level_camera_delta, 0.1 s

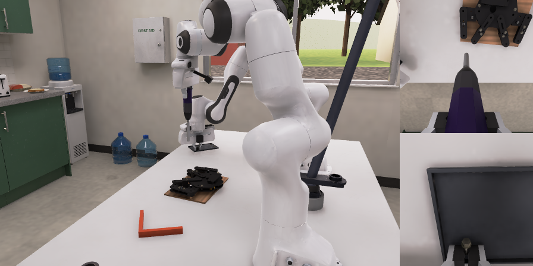R -20 530 1621, 0 100 0, 93 0 38, 3. L -54 187 1289, -2 100 1, -34 0 -94, 34. Camera 545, 0 26 96, 100 1 0

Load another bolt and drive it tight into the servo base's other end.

R500500500500500500497 L500499500500500500490
